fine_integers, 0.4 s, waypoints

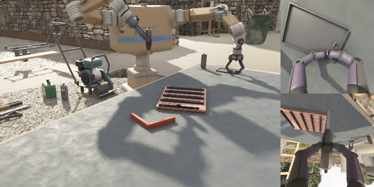R 447 -155 1028, 35 58 -74, -87 50 -2, 22, tips 0 -20 146, 0 19 145. L 384 516 763, -17 11 -98, 57 82 0, 10, tips 0 13 130, 0 -13 131. Base. Camera 1699 -711 1196, -87 36 -33, 38 92 0
44655,-15491,102819,-12345,21183,4519,2244,0,-1989,14609,0,1914,14470,38449,51618,76301,-8766,-28112,-873,958,0,1345,13004,0,-1273,13055,0,0,0

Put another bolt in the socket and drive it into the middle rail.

44651,-15506,102881,-12342,21177,4523,710,0,1223,12911,0,-2577,11471,38451,51611,76166,-8772,-28122,-867,0,0,824,12979,0,-775,13049,-5,3,-3
